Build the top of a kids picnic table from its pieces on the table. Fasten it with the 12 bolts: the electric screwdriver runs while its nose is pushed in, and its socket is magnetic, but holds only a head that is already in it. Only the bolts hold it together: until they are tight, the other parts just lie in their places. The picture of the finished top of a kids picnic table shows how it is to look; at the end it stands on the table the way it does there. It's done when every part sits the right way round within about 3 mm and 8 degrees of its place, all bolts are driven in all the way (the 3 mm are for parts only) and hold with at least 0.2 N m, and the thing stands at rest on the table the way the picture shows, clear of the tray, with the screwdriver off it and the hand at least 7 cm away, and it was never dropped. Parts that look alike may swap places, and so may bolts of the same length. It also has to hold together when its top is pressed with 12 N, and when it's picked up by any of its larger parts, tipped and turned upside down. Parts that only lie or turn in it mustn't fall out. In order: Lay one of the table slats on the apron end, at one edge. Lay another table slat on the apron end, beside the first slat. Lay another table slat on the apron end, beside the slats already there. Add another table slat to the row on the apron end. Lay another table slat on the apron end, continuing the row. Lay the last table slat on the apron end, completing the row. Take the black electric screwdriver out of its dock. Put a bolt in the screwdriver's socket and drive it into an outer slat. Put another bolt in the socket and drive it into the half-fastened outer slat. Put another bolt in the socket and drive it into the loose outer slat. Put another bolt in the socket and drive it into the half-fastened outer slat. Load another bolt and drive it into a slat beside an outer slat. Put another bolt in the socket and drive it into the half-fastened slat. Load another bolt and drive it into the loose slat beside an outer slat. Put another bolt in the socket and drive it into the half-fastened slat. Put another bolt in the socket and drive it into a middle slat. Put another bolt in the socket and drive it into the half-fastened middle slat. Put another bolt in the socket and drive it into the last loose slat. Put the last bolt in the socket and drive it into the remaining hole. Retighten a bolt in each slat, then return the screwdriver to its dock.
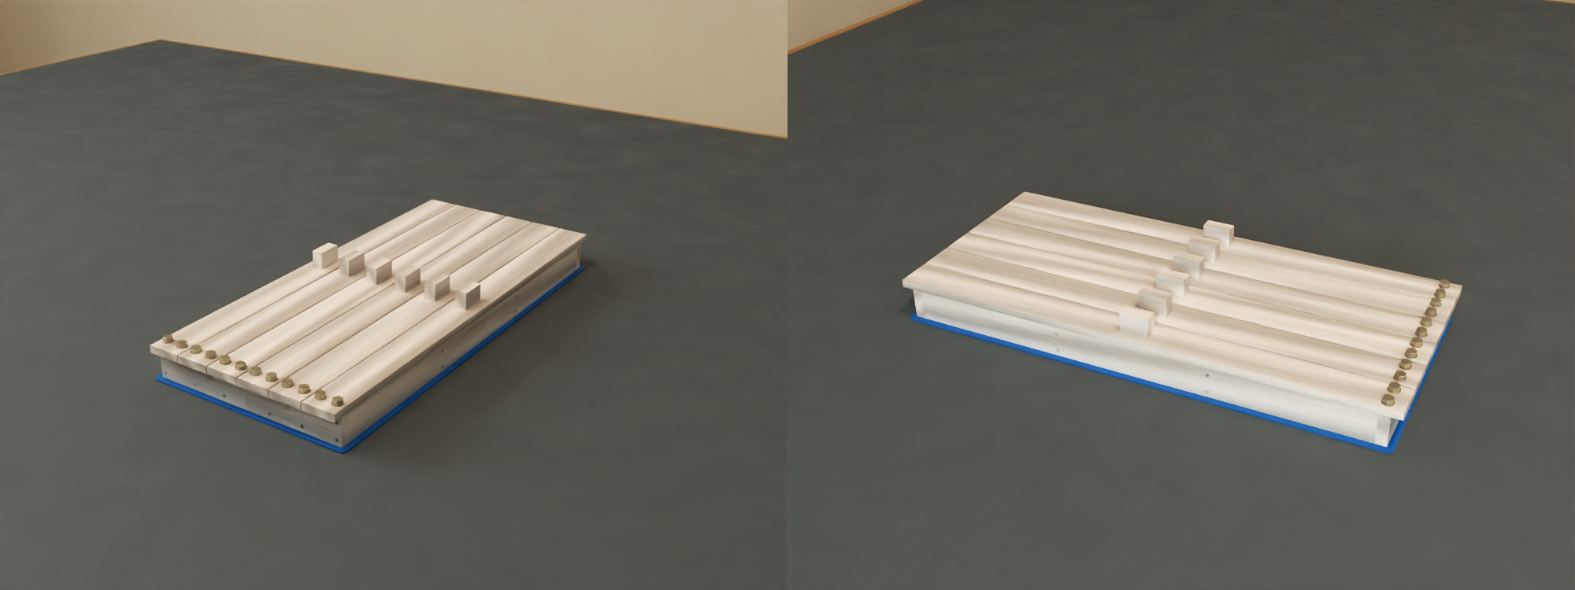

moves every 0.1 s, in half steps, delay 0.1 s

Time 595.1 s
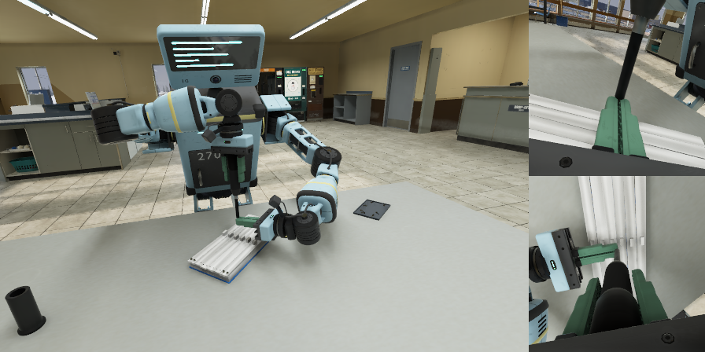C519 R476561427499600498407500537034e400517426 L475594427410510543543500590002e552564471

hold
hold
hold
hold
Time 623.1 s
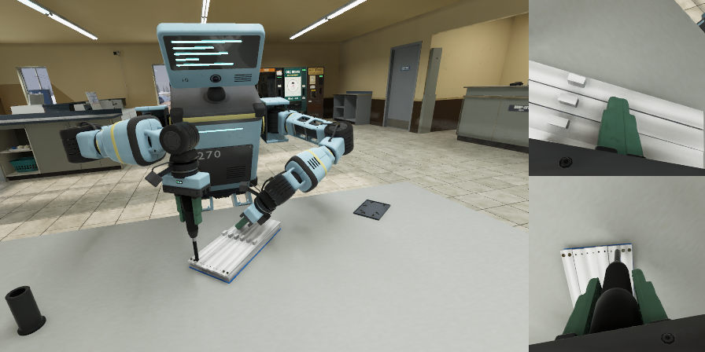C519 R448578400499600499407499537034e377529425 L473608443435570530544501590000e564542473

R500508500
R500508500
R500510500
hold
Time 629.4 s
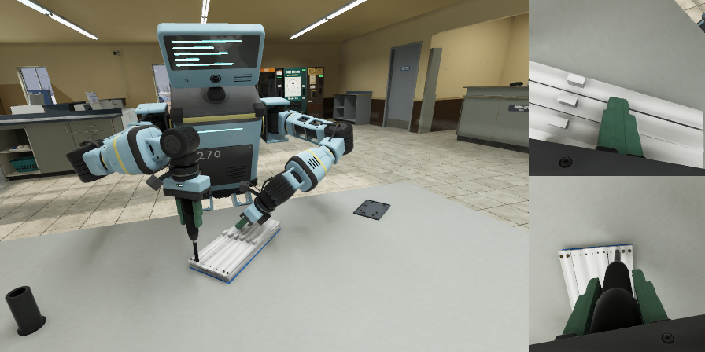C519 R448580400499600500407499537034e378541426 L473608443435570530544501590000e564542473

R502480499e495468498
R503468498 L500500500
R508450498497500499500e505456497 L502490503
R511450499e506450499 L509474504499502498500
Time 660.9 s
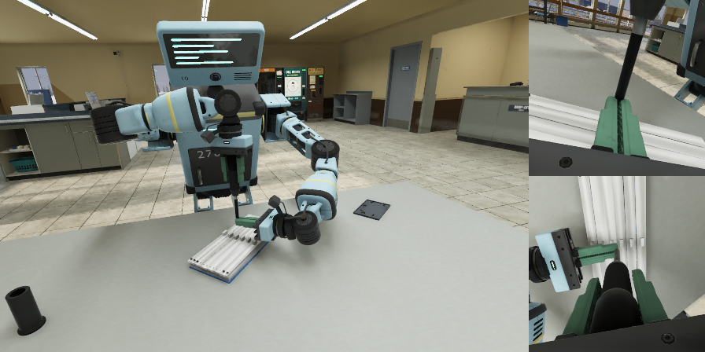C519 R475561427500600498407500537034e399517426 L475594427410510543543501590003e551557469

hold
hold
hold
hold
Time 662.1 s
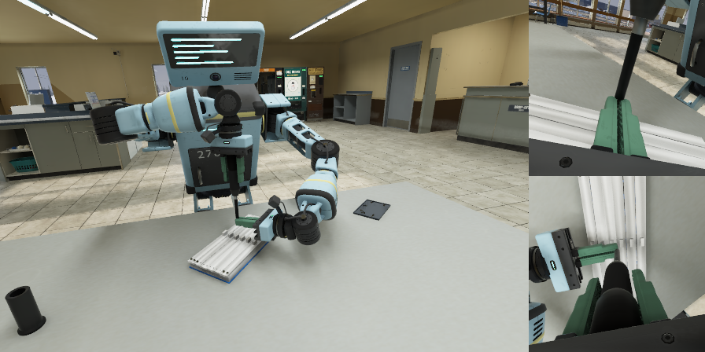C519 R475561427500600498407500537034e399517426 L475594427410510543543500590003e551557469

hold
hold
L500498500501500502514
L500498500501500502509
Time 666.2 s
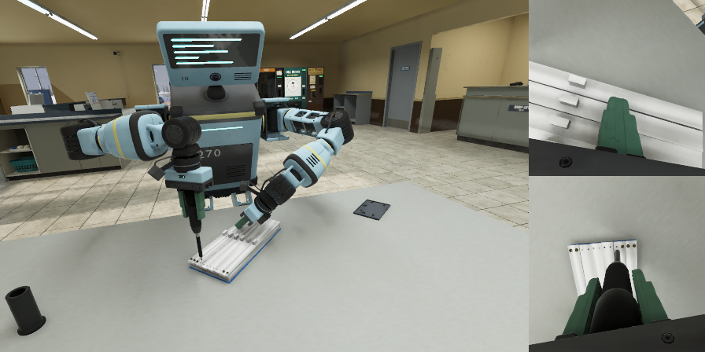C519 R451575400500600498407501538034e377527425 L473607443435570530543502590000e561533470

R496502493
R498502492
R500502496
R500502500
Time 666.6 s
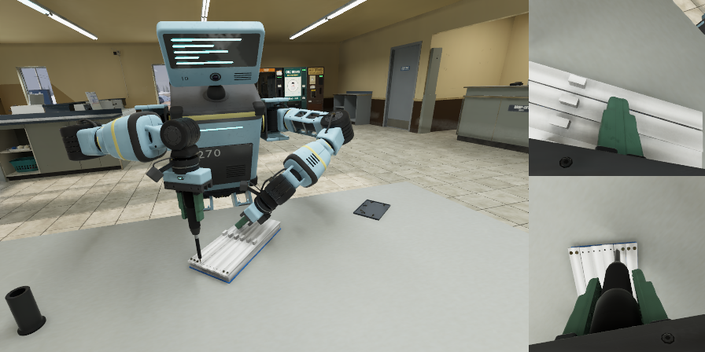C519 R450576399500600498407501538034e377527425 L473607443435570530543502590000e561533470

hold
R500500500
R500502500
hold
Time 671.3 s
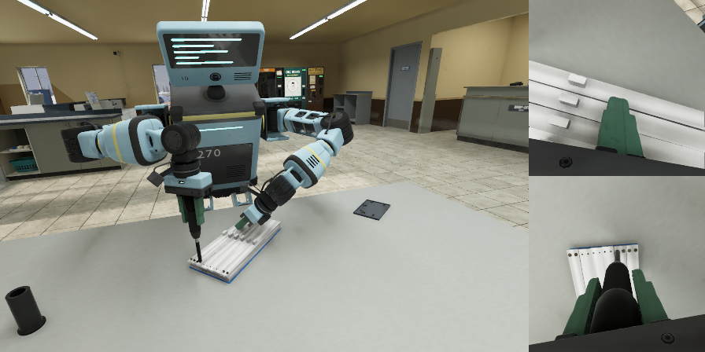C519 R450578399500600498407501538034e377528425 L473608443435570530543502590000e561533470

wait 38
R500506500
R500508500
R499508498
R499508498
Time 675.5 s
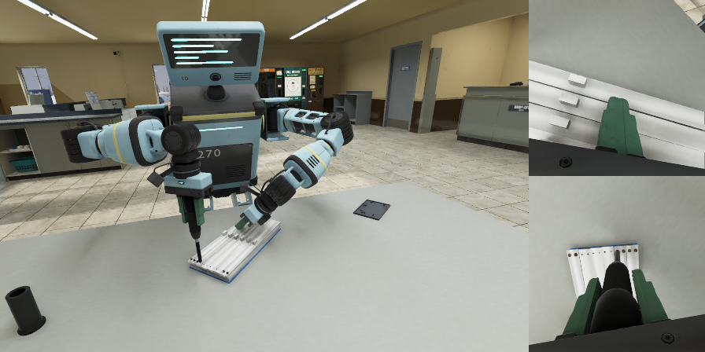C519 R450579399500600497407501537034e377528425 L473608443435570530543502590000e561533470

hold
R500508500
R500510500
hold
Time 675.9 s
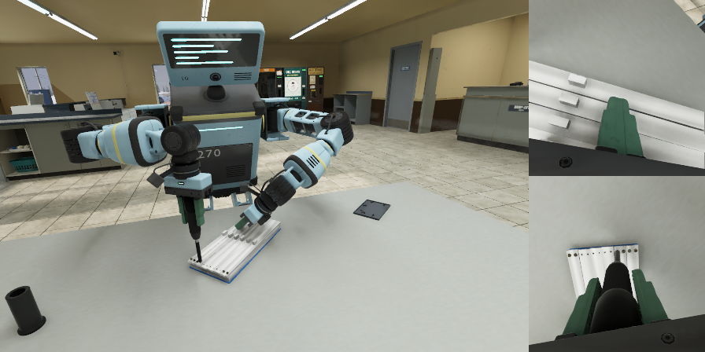C519 R450579399500600498407501538034e377529425 L473608443435570530543502590000e561533470

R499508498500500500500
R499510498
hold
hold
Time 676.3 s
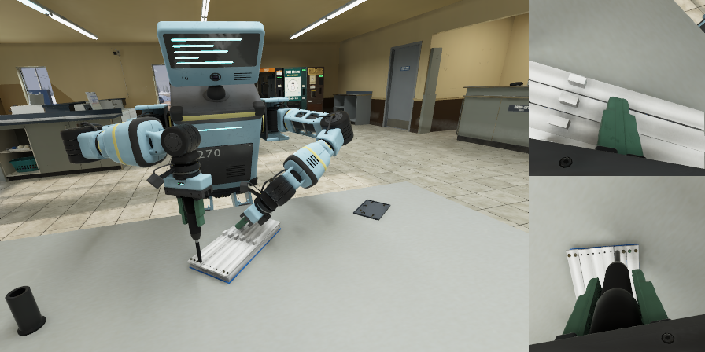C519 R450579399501600497407502537034e377529425 L473608443435570530543502590000e561533470

hold
R502510499
hold
hold
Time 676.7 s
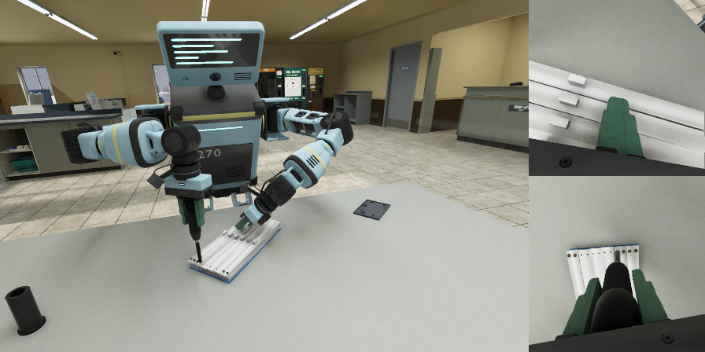C519 R450580399500600497407501537034e377529425 L473608443435570530543502590000e561533470

R499508498
R499510498
hold
hold
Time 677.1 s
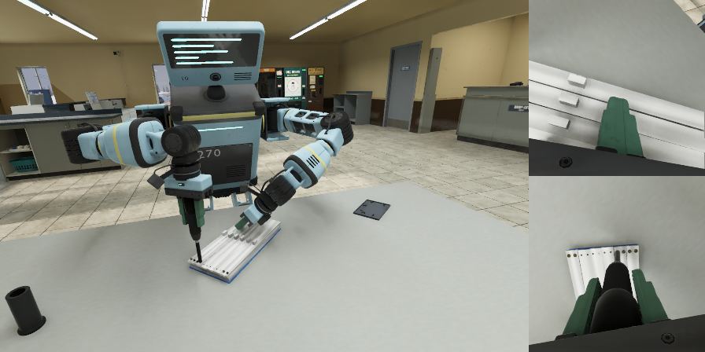C519 R450580399501600497407501537034e377529425 L473608443435570530543502590000e561533470

hold
hold
hold
R499510498
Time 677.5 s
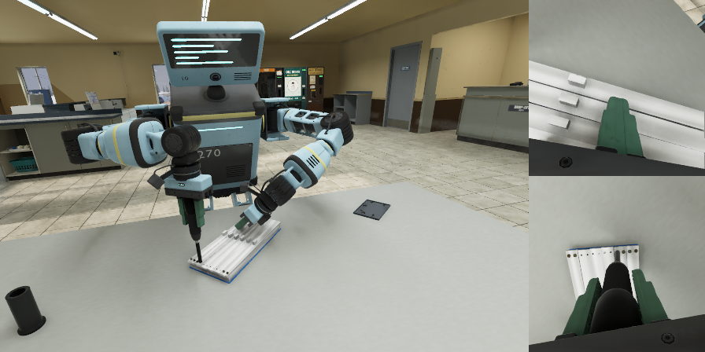C519 R450580399501600497407501537034e377529425 L473608443435570530543502590000e561533470

hold
hold
hold
R502510499
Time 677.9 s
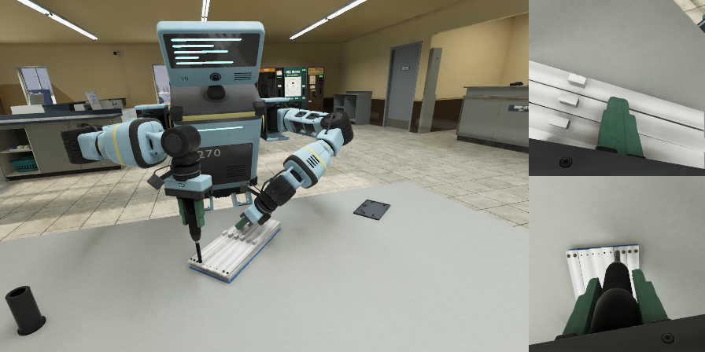C519 R450580399501600497407502537034e377529425 L473608443435570530543502590000e561533470

hold
R499510498
R499510498
hold
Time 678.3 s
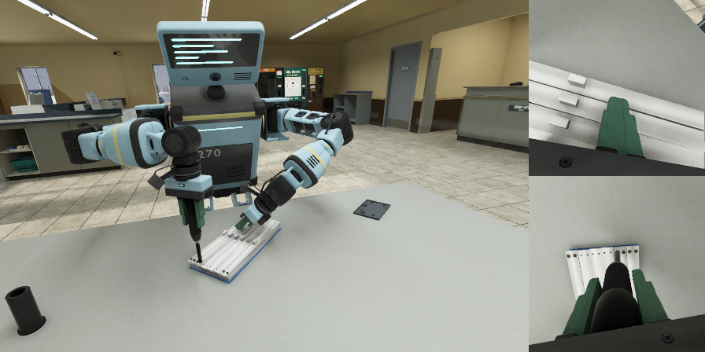C519 R450580399501600497407501537034e377529425 L473608443435570530543502590000e561533470

hold
hold
hold
hold
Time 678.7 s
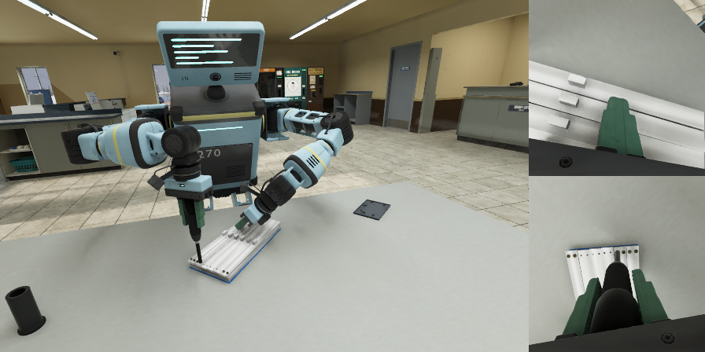C519 R450580399501600497407502537034e377529425 L473608443435570530543502590000e561533470

hold
R499510498
hold
hold
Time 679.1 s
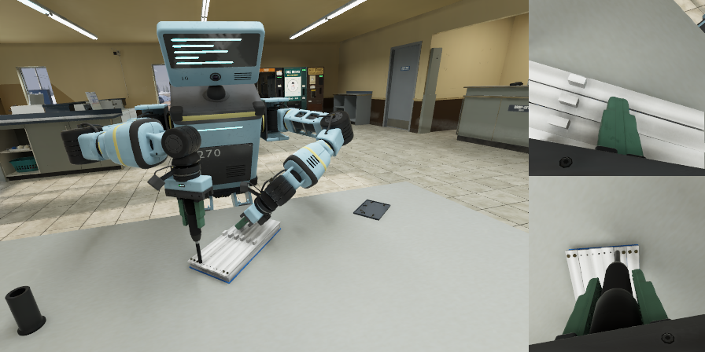C519 R450580399501600497407501537034e377529425 L473608443435570530543502590000e561533470

R499510498
hold
hold
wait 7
Re514596504
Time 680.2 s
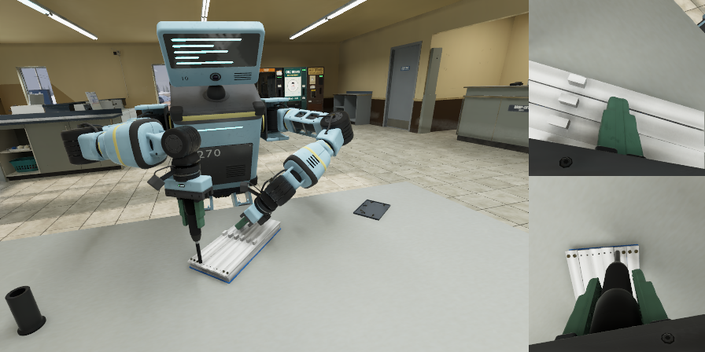C519 R450580399501600497407502537034e377530425 L473608443435570530543502590000e561533470

hold
hold
hold
hold
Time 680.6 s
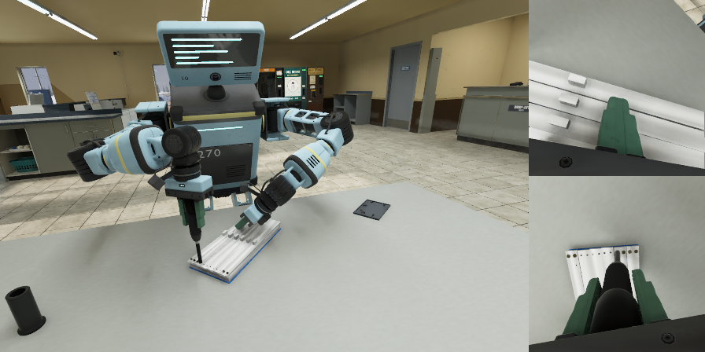C519 R450580399501600497407501537034e379541426 L473608443435570530543502590000e561533470

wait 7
R499508498
R502502499
R503492498
R509480495e507474496
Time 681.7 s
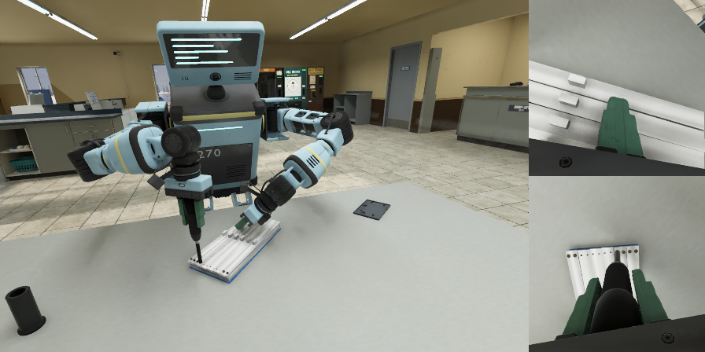C519 R450580399500600497407501537034e379541426 L473608443435570530543502590000e561533470

R519470489e518460495 L502502499
R540456477 L503492501
R553460472498500501500 L506476503499498498500
R555466471 L523456508498494497500
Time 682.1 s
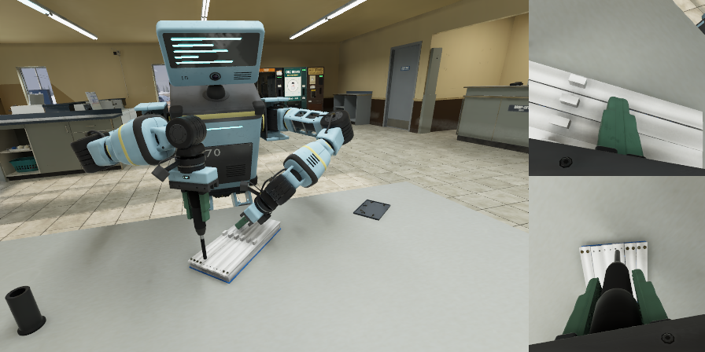C519 R456574396500600498407501537034e384535425 L473607443435570530543501590000e561533470

R549472477 L545450511497488495500
R532480484 L569466521497482490500
R520488491 L588486526495476487500e561450564
L597498526496474484500
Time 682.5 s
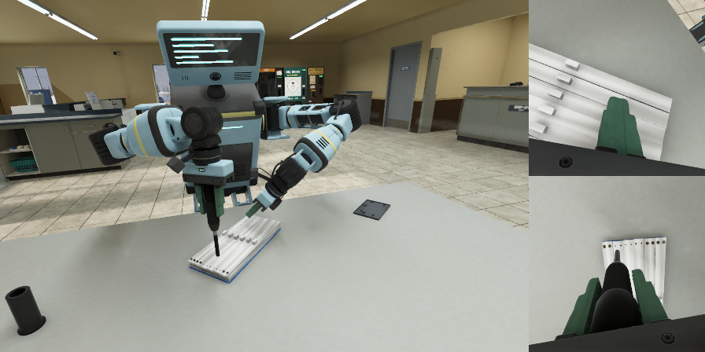C519 R465569391499600497407500538034e397530425 L485599446436574521533502594000e570524478

R502498499 L600504526496474484514e566488585
L600504526497474486506e568514597
Re500496500 L600506526498472485500e562526603
L603506527500472484496e554528605
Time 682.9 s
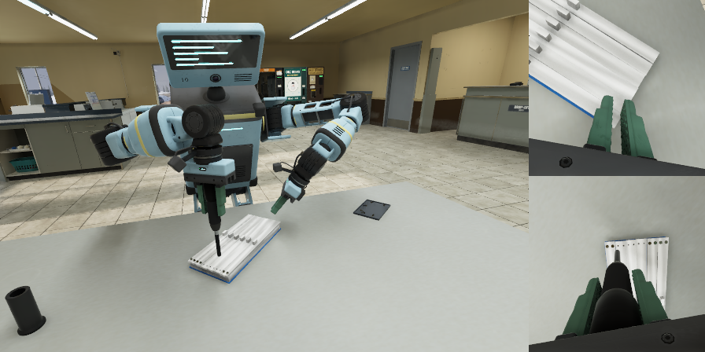C519 R466569391500600497407501538034e398530425 L506600452442581506513502599004e584520496

L603504527499474482500e542522603
R498504501501500502500 L603510532502474483500
L601506528500474484504
L602506530502474483500
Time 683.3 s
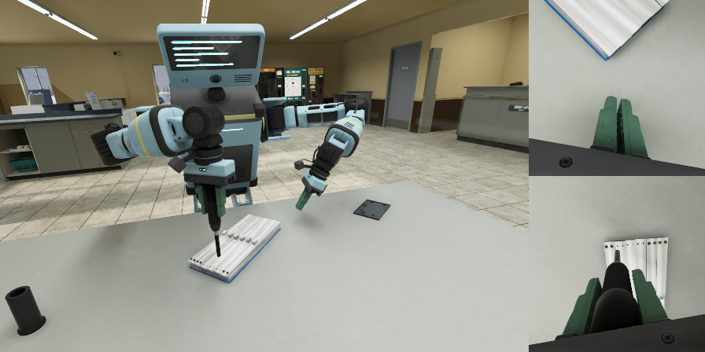C519 R466568391499600497407500538034e398530424 L529601458452588495493502600005e594525519

L603506532504472482500
L604504531505472484500
L604504531505472484503e499516576
L603504532505474484500
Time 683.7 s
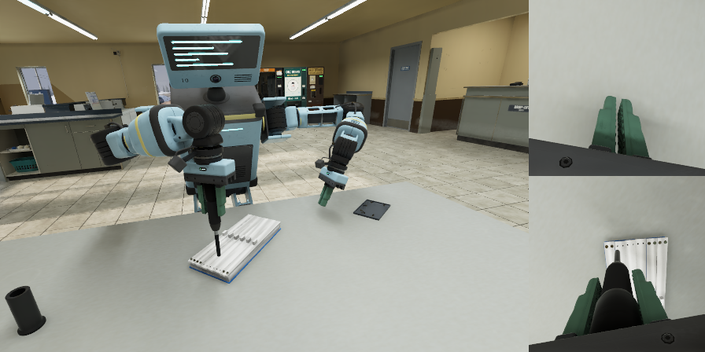C519 R466568391499600497407500537034e398530424 L551602465465593488472502596006e596530539

L603506532506474485503
L604508533507474484500
L605504532507472484500
L603504532508472486500
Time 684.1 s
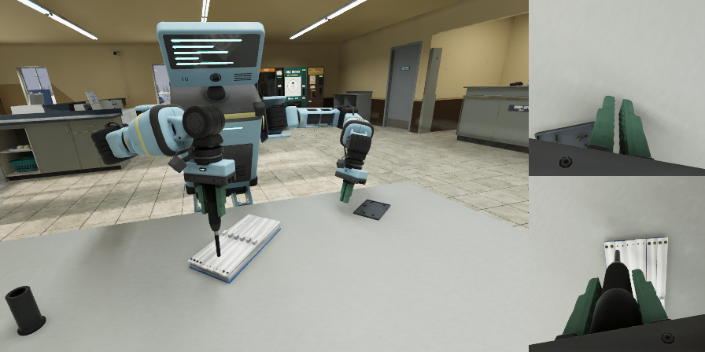C519 R466568391499600497407500537034e398530425 L574603472479597487454502589007e595534554

L603504532510474485500
L604504533510474485500
L605502535511472487505
L602504534511472487500
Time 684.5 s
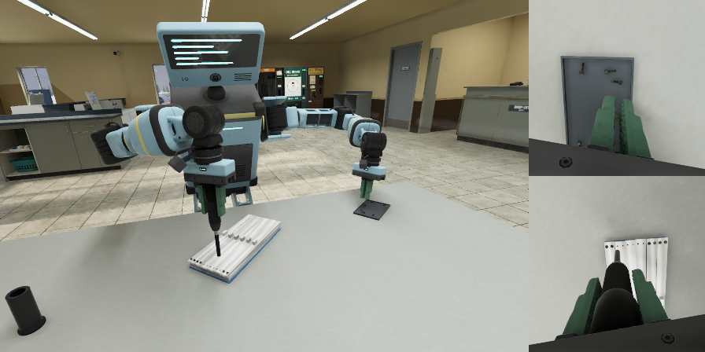C519 R466568391499600497407500537034e398530425 L596604480491599490437502577008e593535560

L596506531509474488500
L581518526508478491500
L559528519508484493500
L534530511504492495500
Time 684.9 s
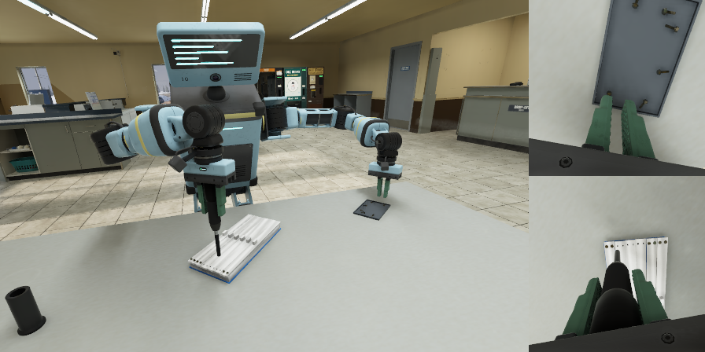C519 R466568391499600497407500537034e398529425 L615606486499600496424502565012e593535560

L512524505503498496503
hold
L500504500500500500497
hold
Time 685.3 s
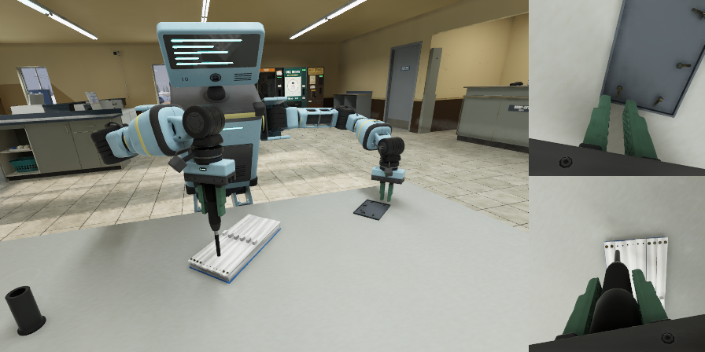C519 R466568391499600497407500537034e398530425 L618611487501600498422502563015e594535558

hold
hold
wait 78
L500500500502500499500
L499504498503500496500
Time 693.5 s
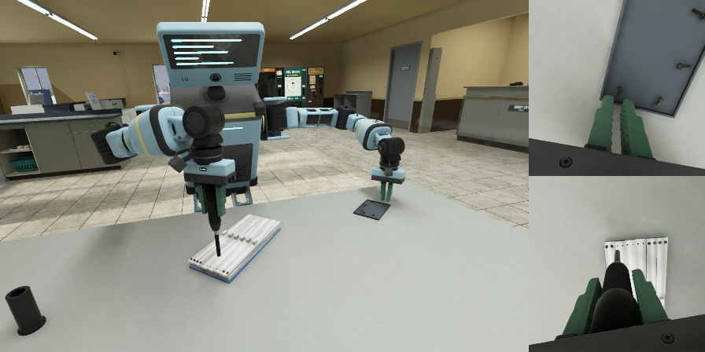C519 R466568391499600497407500537034e398530425 L618611487501600498422502563010e594535558

L497508495506500494500
L494512494511500491500
L494514494513500490500
L498514497509500492500
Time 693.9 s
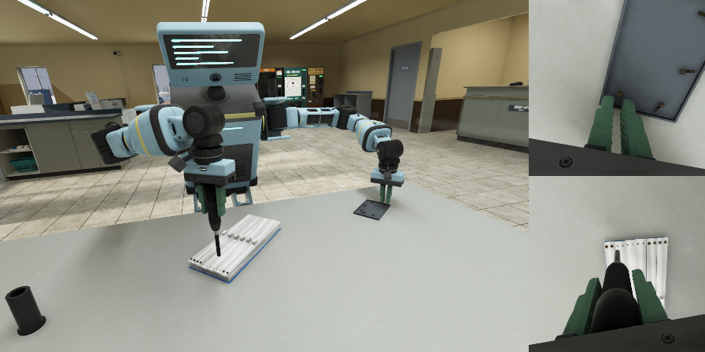C519 R466568391499600497407500537034e398530425 L618613486506600504422502563010e594534555

L499510498504500495500
L500506500
L500504500
L500504500
